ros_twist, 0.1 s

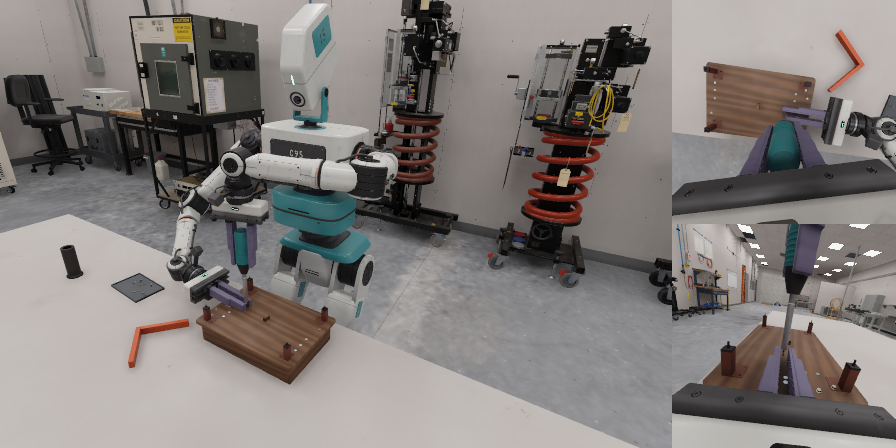R 453 33 78, 3 99 -11, 100 -3 0, 13. L 450 40 214, 1 0 -100, 26 -97 0, 37. Base. Camera 1070 628 687, -81 -42 -40, -48 88 4

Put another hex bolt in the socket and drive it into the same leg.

right_twist: {linear: {x: 0.000, y: 0.000, z: 0.000}, angular: {x: 0.00, y: 0.00, z: 0.00}}
right_gripper: {position: 0.013}
left_twist: {linear: {x: -0.004, y: 0.000, z: 0.002}, angular: {x: 0.00, y: 0.00, z: 0.00}}
left_gripper: {position: 0.000}
cmd_vel: {linear: {x: 0.000, y: 0.000}, angular: {z: 0.00}}
